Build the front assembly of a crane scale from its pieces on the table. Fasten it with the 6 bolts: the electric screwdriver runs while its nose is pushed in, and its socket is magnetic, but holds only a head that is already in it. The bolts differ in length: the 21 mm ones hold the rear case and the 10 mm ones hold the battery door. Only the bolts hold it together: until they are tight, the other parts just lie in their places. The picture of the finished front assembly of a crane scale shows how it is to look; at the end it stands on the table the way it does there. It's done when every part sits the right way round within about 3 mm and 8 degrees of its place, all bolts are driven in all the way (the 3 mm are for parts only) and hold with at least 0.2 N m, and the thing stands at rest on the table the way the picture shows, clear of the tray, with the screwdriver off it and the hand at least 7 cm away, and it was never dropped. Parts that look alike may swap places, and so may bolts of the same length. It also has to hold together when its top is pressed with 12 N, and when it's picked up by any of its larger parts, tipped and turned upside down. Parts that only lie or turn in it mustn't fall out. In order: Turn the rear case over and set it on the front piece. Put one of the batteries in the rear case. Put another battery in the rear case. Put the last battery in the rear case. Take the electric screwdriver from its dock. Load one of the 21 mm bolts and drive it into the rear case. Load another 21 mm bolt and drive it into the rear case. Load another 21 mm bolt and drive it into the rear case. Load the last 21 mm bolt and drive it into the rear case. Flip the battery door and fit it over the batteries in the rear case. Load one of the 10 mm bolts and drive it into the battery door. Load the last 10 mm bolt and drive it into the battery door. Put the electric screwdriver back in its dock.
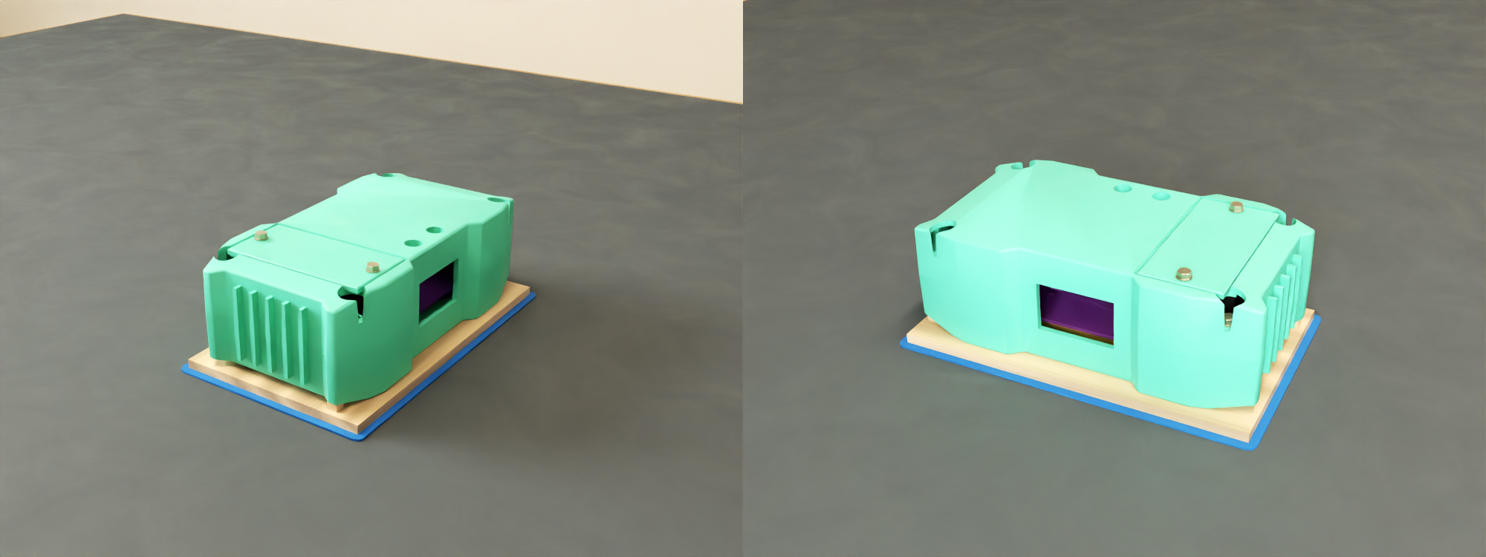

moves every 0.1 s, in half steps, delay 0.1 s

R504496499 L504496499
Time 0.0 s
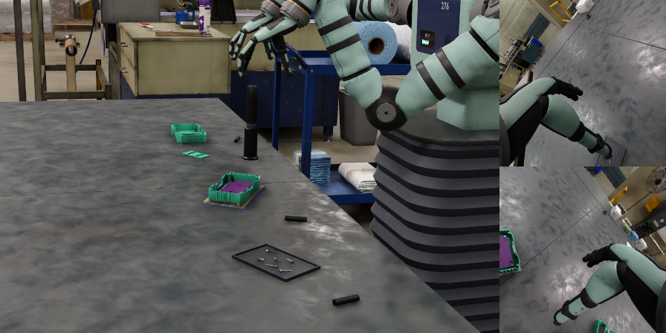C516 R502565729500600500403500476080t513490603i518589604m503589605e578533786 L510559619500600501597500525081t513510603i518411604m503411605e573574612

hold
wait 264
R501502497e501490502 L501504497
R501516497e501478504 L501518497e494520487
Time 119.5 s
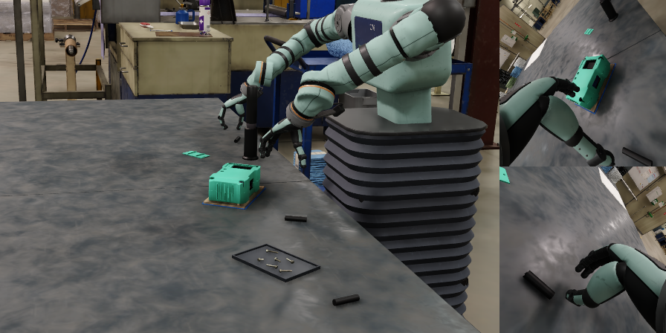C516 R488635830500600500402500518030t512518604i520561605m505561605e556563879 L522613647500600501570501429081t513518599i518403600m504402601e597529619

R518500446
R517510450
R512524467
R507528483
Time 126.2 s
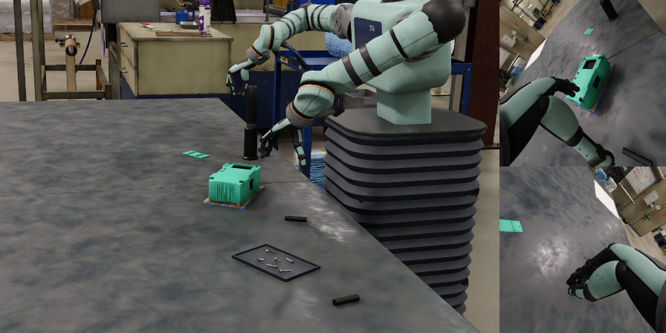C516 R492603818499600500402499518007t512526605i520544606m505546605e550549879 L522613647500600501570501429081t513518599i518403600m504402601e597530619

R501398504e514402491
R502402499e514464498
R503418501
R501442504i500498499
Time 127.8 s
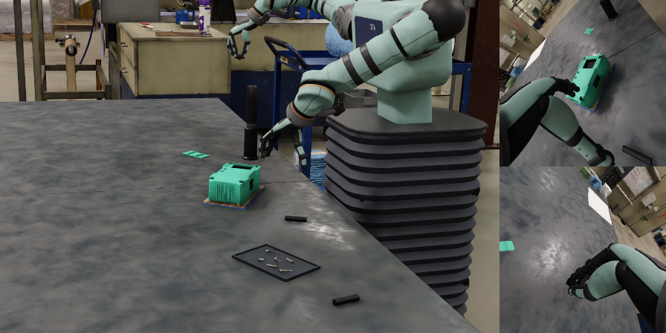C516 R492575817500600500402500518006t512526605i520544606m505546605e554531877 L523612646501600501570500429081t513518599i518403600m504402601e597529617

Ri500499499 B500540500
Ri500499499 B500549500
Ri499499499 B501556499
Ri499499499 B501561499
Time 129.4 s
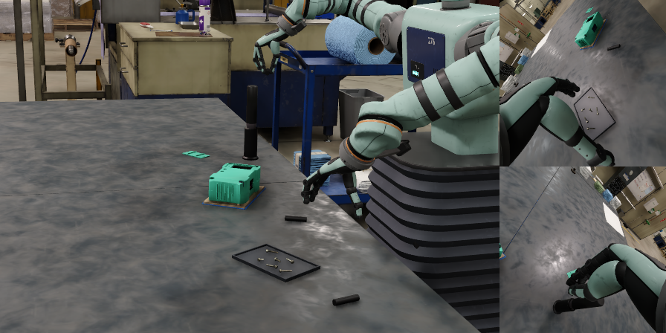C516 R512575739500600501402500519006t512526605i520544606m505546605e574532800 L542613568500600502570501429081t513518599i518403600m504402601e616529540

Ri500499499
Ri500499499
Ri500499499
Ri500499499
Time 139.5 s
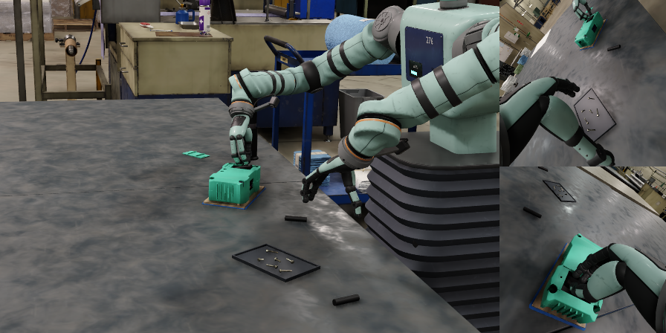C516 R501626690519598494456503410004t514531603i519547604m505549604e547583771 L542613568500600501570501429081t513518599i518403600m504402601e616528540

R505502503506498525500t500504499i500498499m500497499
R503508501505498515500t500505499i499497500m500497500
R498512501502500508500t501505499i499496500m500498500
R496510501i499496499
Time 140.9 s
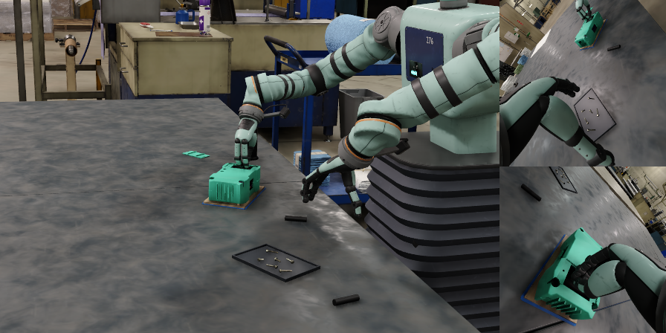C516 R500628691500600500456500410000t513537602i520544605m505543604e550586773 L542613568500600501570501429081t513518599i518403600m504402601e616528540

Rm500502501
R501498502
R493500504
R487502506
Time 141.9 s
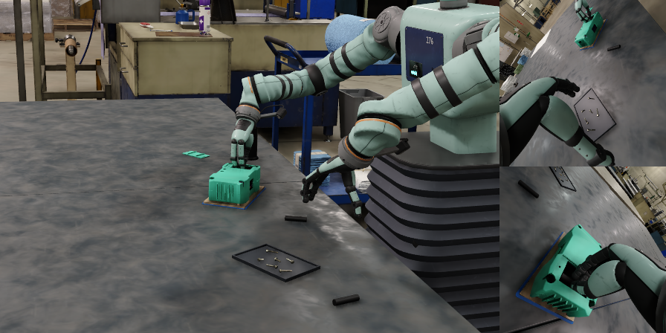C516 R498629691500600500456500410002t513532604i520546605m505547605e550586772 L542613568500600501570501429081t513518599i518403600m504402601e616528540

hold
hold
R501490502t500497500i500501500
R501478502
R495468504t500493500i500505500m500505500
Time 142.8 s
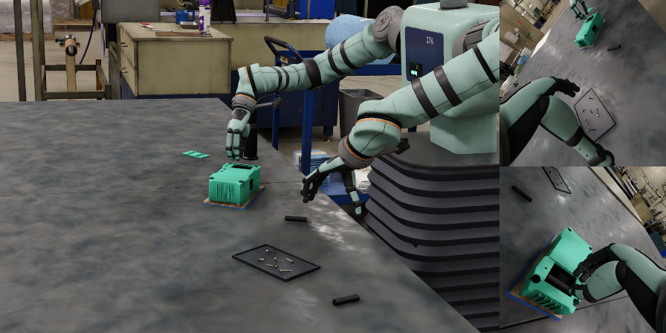C516 R495622692500600500456500410014t513526605i520552605m505552605e547581773 L542613568500600501570501429081t513518599i518403600m504402601e616528540

Rt500496500
hold
hold
hold
hold
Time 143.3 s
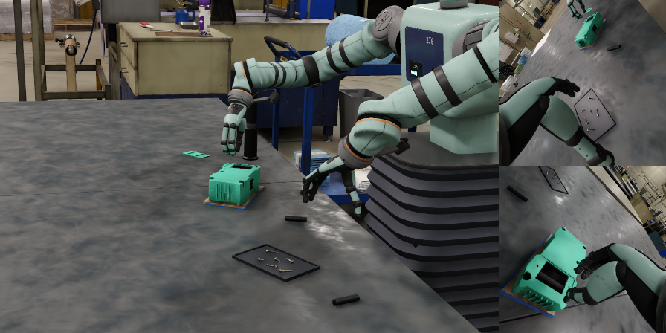C516 R493619693500600500456500410024t513521605i520557605m505558605e546580773 L542613568500600501570501429081t513518599i518403600m504402601e616528540

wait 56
Lt500499501i500502501m500501500
Lt500497503i501504503m501503502
Lt500494504i502507504m501506504
Lt500493503m501507504
Li501505502
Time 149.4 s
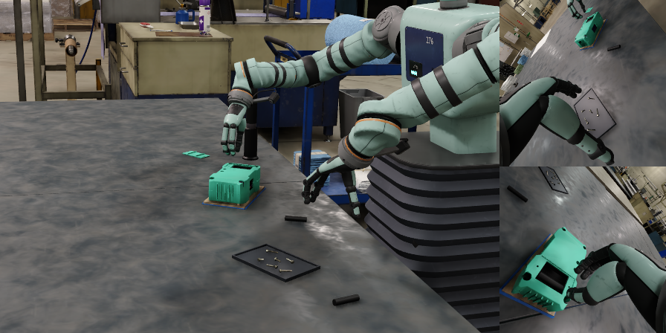C516 R493619693500600500456500410024t513521605i520557605m505558605e546580773 L542613568500600501570501429081t513514602i519408603m505407604e616528540

hold
hold
hold
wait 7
R501494510500510500500
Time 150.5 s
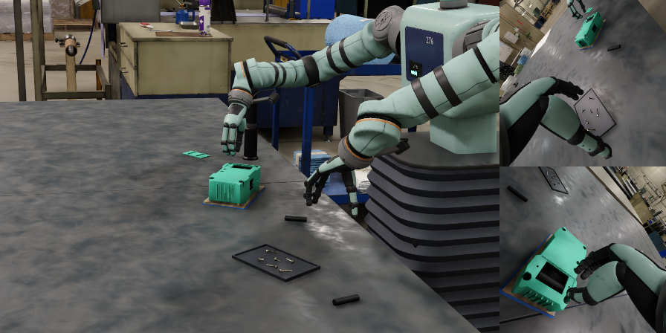C516 R493619693500600500456500410024t513521605i520557605m505558605e546580773 L542613568500600501570501429081t513510603i520411604m505410605e616528540

R499490523500522500500
R495488537500538500500
R491484549501550502500
R491482558501558502500
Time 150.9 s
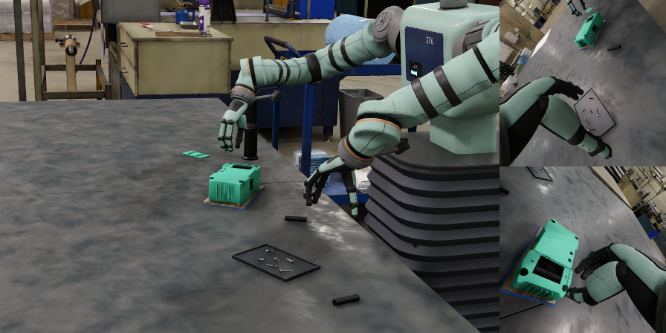C516 R492618699500600500437500422024t513521605i520557605m505558605e548578777 L542613568500600501570501429081t513510603i520411604m505410605e616528540

R492482559500560500500e523494524
R493482557500558500500
R494484552500556500500
R495486542500546500500
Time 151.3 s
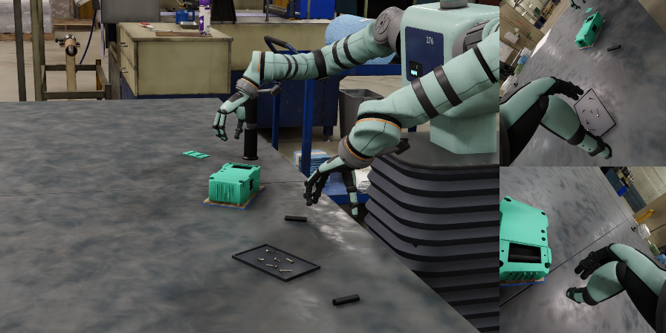C516 R490614712499600500410499457024t513521605i520557605m505558605e553576783 L542613569500600501570501429081t513510603i520411604m505410605e616528540

R495488529502532499500
R499494515502516499500
hold
hold
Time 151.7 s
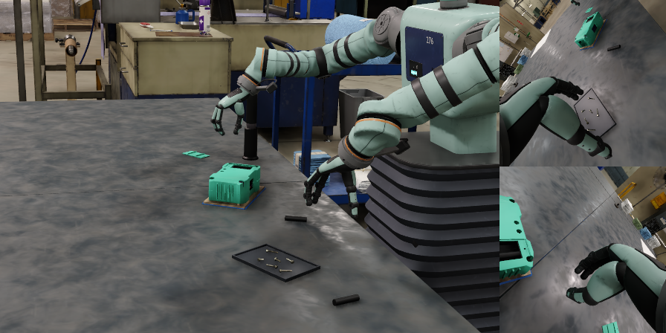C516 R488613717500600500403500476024t513521605i520557605m505558605e554575784 L542613569500600501570501429081t513510603i520411604m505410605e616528540

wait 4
R501496502
L500498500
L496498493496498501500
L488500483493494504500
L478500471489488510500
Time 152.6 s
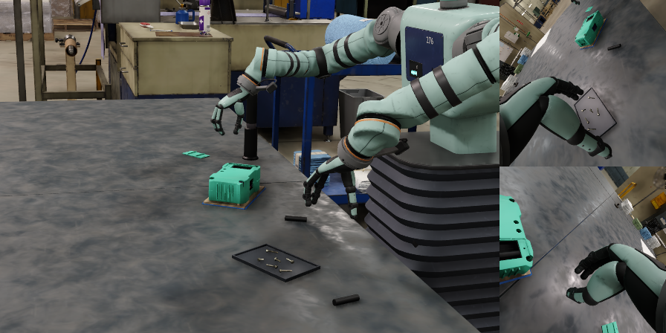C516 R488613717500600500403500476024t513521605i520557605m505558605e554575784 L541613568500600500571500429081t513510603i520411604m505410605e616528540

L469498457485484513500
L460492448482482516500e494506500
L452488442480482523500
L443480436480480530500
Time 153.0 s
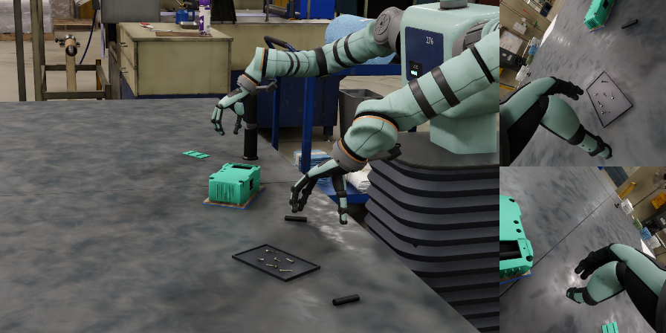C516 R488613717500600500403500476024t513521605i520557605m505558605e554575784 L534613559492599489578500437081t513510603i520411604m505410605e615529540

R502496499 L436470435480482534500e489506499
L434462440483486539500
L434452446487490544500
L438444457490498545500
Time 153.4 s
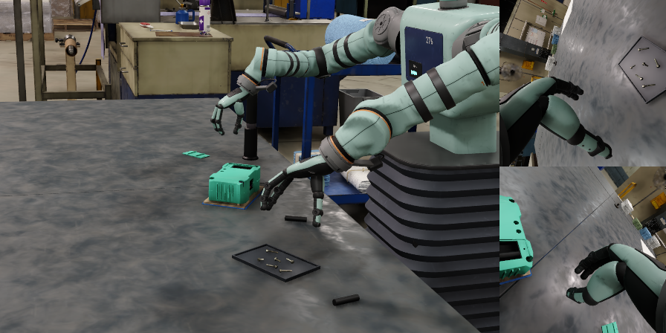C516 R488613717500600500403500476024t513521605i520557605m505558605e554575784 L519607544471592474584512447081t513510603i520411604m505410605e613530540

L443440473493508544500e485508501
L453442486499518540500e484506501
L466448505502528533500e484510501
L481464519503534522500e485512501
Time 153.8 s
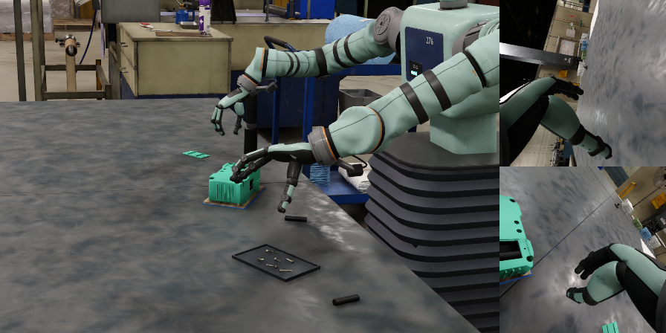C516 R488613717500600500403500476024t513521605i520557605m505558605e554575784 L506595538442577473574535443081t513510603i520411604m505410605e610531540

L496480527504538511500e484512501
Re504500494 L511496528506540498500e484512503
L527512525505540484500e484512503
L542524518502538474500e484510503
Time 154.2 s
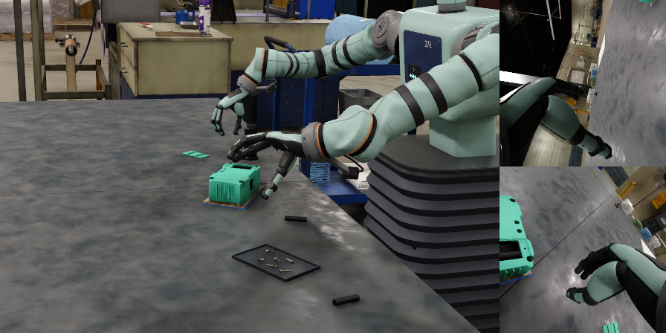C516 R488613717500600500403500476024t513521605i520557605m505558605e554575784 L504591543431572494552544427081t513510603i520411604m505410605e608534541

L550540511499532465500e484514503
L552542500496526457500e484510503
L557540488495518453500e484506503
L559538481493512452500e486510502
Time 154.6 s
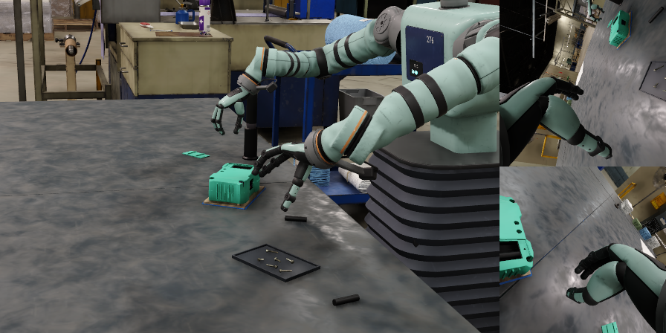C516 R488612717500600500403500476024t513521605i520557605m505558605e554575784 L514599546452587509542532415081t513510603i520411604m505410605e605535541

L555530476489508455500
L551526475489502459500e486506502
L543520477491500465500
L536514480493498471500e492508502
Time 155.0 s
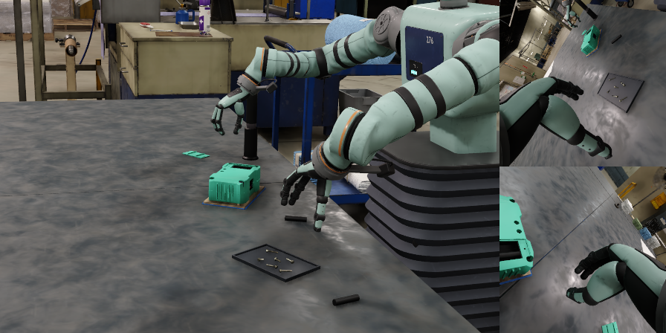C516 R488613717500600500403500476024t513521605i520557605m505558605e554575784 L527607541484599505545512412081t513510603i520411604m505410605e604536541

L526506483493498479500
L516502491494500489500
L508500498496500495500
L503496501
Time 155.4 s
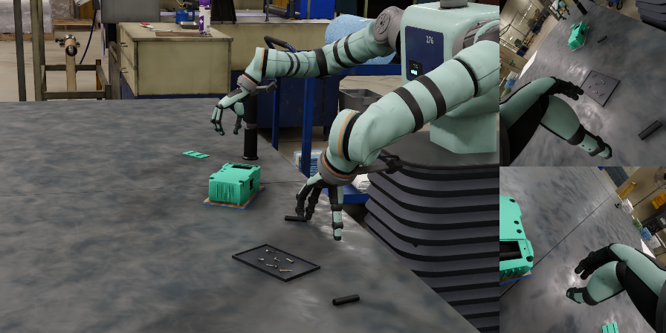C516 R488613717500600500403500476024t513521605i520557605m505558605e554575784 L534610537500600501547501412081t513510603i520411604m505410605e603537542

hold
hold
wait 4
L503502501t500496501i500504501m500505500
L503514501
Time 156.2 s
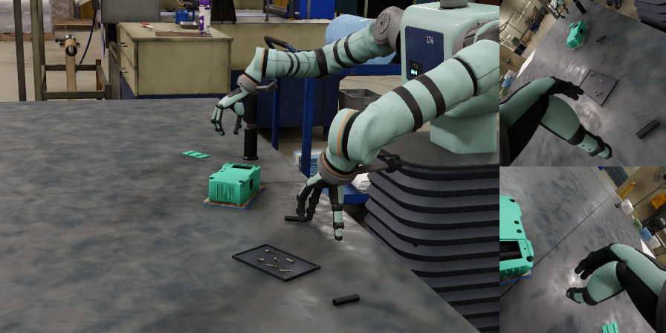C516 R488613717500600500403500476024t513521605i520557605m505558605e554575784 L534610537501600500547500412081t513510603i520411604m505410605e603537542

L501524502t500491501i500508501
L501530502m500505500
L501532502t500493500i500509500m501510500
L503532503t500494500i500504500m501511500
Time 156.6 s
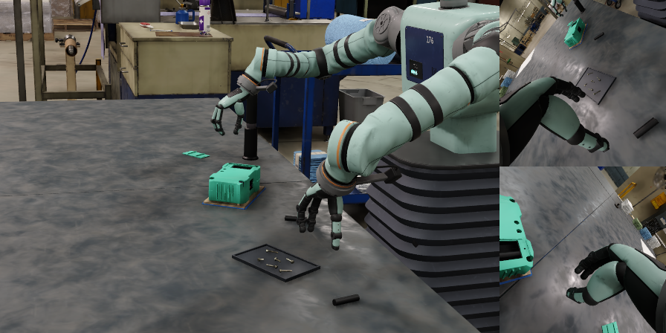C516 R488613717500600500403500476024t513521605i520557605m505558605e554575784 L534616537501600501547500412072t513502604i520419605m505416605e601540542

L503530503t500490500i500508500m500512500
L503532501t500493500i500505500m500505500
L501538502t500491500i500508500m500507500
L502546499t500495500i500510500
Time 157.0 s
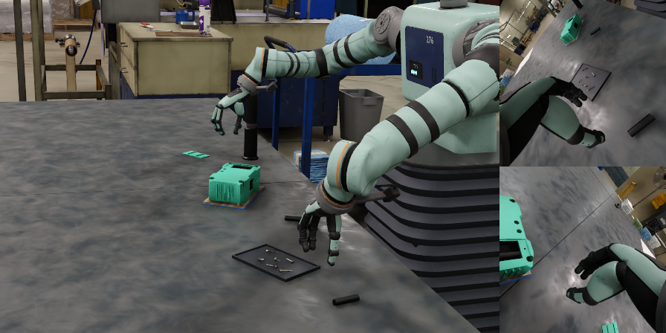C516 R488613717500600500403500476024t513521605i520557605m505558605e554575784 L534623537501600501547500412052t513493604i520428605m505429605e599545543

L504546501501500502500t500495500i500510500m500505500
L504536501t500496500i500505500m500505500
L503524501t500496500i500503500m500505500
Lt500496500m500504500
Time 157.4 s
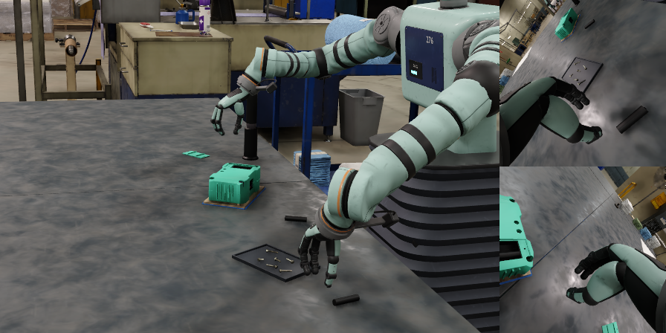C516 R488613717500600500403500476024t513521605i520557605m505558605e554575784 L534634537500600501547501412038t513487604i520438605m506435605e597552544

Lt500499500m499500500
Lt500492499i500505499m500504499
Lt501482496i499510498m500509497
Lt502476493i499512497m500513496
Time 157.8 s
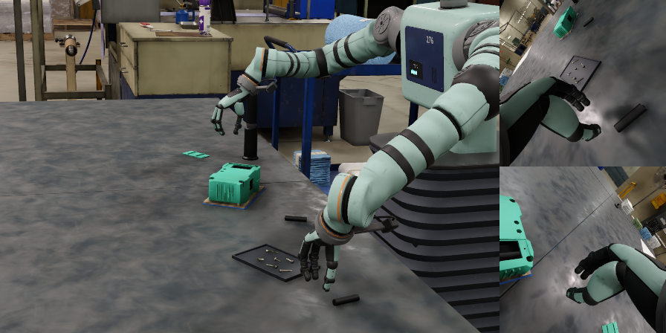C516 R488613717500600500403500476024t513521605i520557605m505558605e554575784 L534635537500600501547501412031t513483604i520440605m505439605e596553544

Lt500505501i501496501m500497501
hold
hold
hold
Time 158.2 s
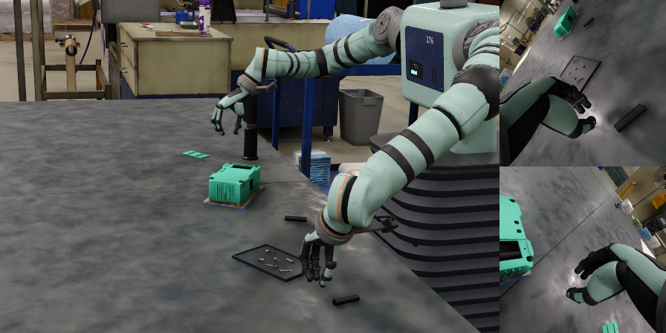C516 R488613717500600500403500476024t513521605i520557605m505558605e554575784 L534635537500600501547501412021t513476603i520443605m505442604e596553544

hold
hold
hold
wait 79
L511498501
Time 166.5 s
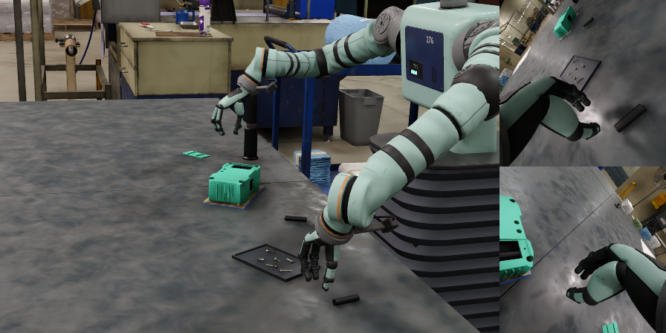C516 R488613717500600500403500476024t513521605i520557605m505558605e554575784 L534635537500600501547501412030t513482604i520440606m505440605e596553544

L523498501
L543498503
L564498504
L564506502
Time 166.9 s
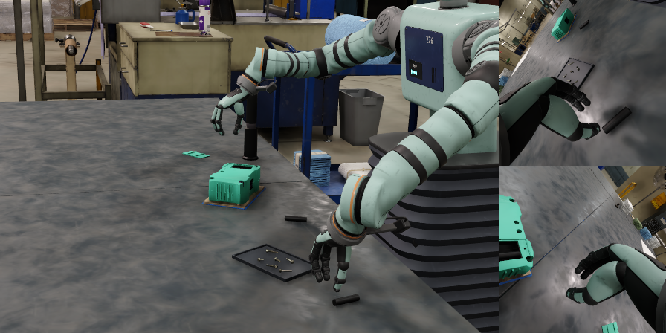C516 R488613717500600500403500476024t513521605i520557605m505558605e554575784 L540635537500600501547500412030t513482604i520440606m505439605e601551542

L543522503
L524530503499500498500
L509528501499500498500
L502516499
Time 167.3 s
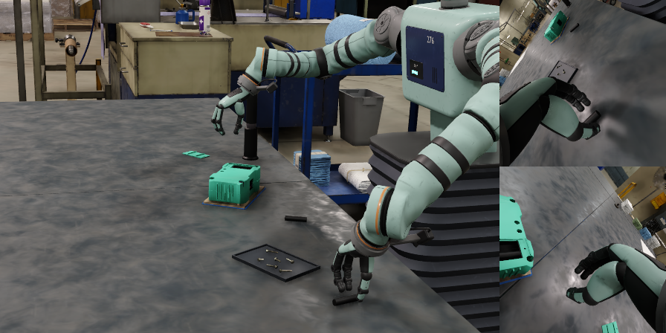C516 R488613717500600500403500476024t513521605i520557605m505558605e554575784 L549641537501600500547500412030t513482604i520440606m505439605e607551541

L503504501
hold
Li500499500
hold
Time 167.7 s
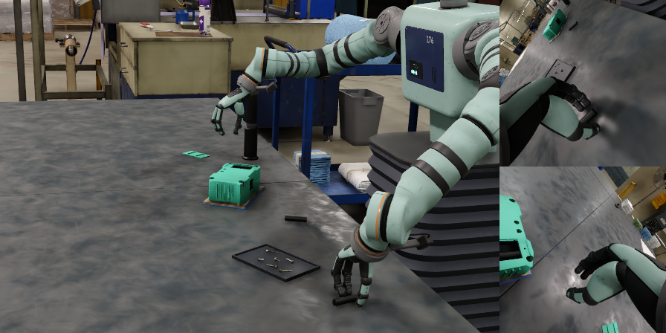C516 R488613717500600500403500476024t513521605i520557605m505558605e554575784 L549642537501600501547500412030t513482604i520440605m505439605e607552541

Li500499500
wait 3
Li500498500
hold
Lt499500501
hold
hold
Lt500497500i500502500m500502500
Lt500493499i500505500m500505500
hold
Li500505500m500505500
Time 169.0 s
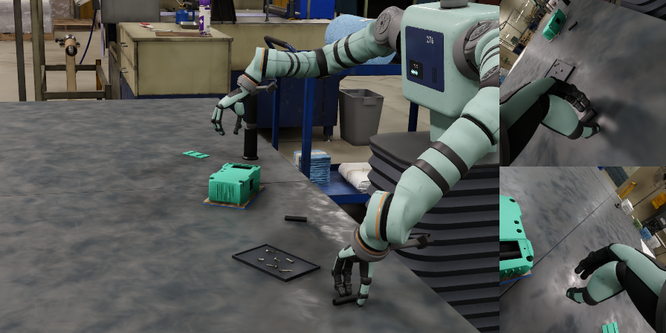C516 R488613717500600500403500476024t513521605i520557605m505558605e554575784 L549642537501600500547500412027t513481605i520440605m505441605e607552541

Lt500494500i500505500m500505500
Li500505500m500505500
Lt500494500i500505500m500505500
Lt500492499i500505500m500505500
